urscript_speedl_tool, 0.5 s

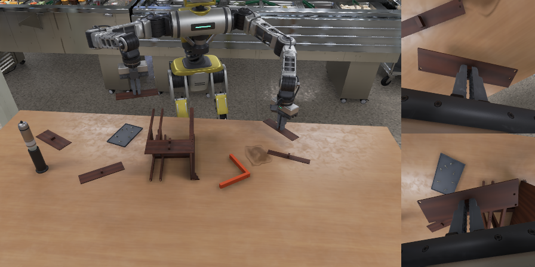R -272 656 1143, 0 100 1, 97 0 23, 7. L 332 816 1104, 0 100 0, -58 0 81, 7. Base. Camera 888, -1 61 79, 100 1 0

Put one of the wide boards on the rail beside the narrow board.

speedl(in_tool([-0.001, 0.001, 0.001, 0.00, -0.01, 0.00]), a=5) # right
rq_move(255) # right
speedl(in_tool([-0.002, 0.000, 0.001, 0.00, 0.01, 0.00]), a=5) # left
rq_move(255) # left
set_base([0.268, -0.029, -0.426])
